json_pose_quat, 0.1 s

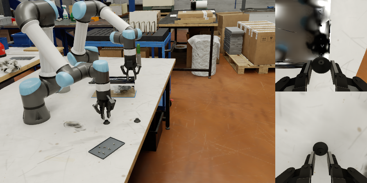R 481 -403 53, 0 0 -100, -64 -77 1, 24. L 531 -36 142, 1 0 -100, 99 15 1, 37. Camera 982 -1584 703, -24 89 -38, 97 24 -4
{"right": {"position": [0.481, -0.403, 0.053], "rotation": [0.003, 0.940, -0.342, 0.000], "gripper": 0.024}, "left": {"position": [0.531, -0.036, 0.142], "rotation": [0.004, 0.652, 0.758, 0.001], "gripper": 0.037}}

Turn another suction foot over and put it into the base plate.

{"right": {"position": [0.482, -0.403, 0.043]}, "left": {"position": [0.530, -0.037, 0.131], "gripper": 0.032}}
